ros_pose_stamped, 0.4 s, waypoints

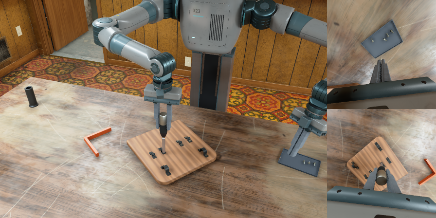R 652 -43 166, 0 0 -100, 9 -100 0, 31. L 544 445 73, 24 -21 -95, 63 78 -1, 3. Base. Camera 1486 259 857, -77 -28 -57, -33 94 -1
right_pose: {position: {x: 0.6519, y: -0.0426, z: 0.1658}, orientation: {x: 0.999, y: 0.044, z: -0.002, w: 0.002}}
right_gripper: {position: 0.0314}
left_pose: {position: {x: 0.5436, y: 0.4450, z: 0.0731}, orientation: {x: 0.328, y: 0.931, z: -0.060, w: 0.149}}
left_gripper: {position: 0.0027}
base: {forward: 0.0000, left: 0.0000, turn_left: 0.000}

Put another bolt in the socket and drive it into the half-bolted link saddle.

right_pose: {position: {x: 0.6515, y: -0.0435, z: 0.1576}, orientation: {x: 0.999, y: 0.044, z: -0.001, w: 0.000}}
right_gripper: {position: 0.0220}
left_pose: {position: {x: 0.5501, y: 0.3877, z: 0.0786}, orientation: {x: 0.046, y: 0.999, z: -0.004, w: 0.028}}
left_gripper: {position: 0.0004}
